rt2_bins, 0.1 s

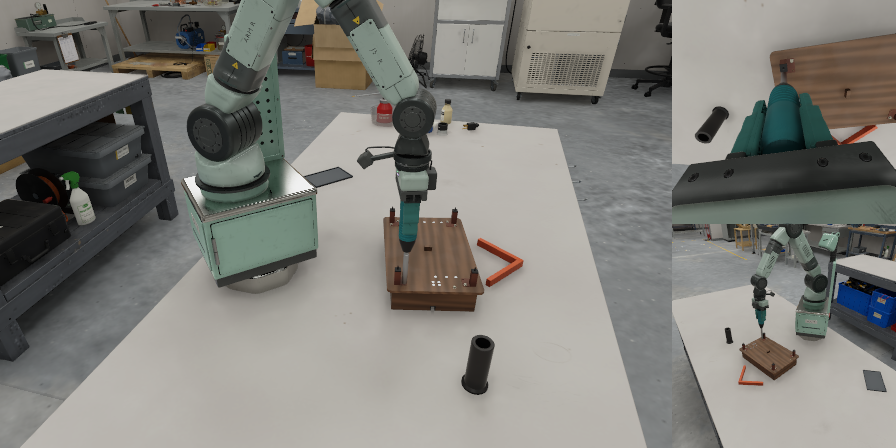R 290 237 221, 1 1 -100, -88 47 -1, 36. Camera 920 -245 697, -76 39 -52, 46 89 -2

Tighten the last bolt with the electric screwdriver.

0 128 128 128 128 128 128 255
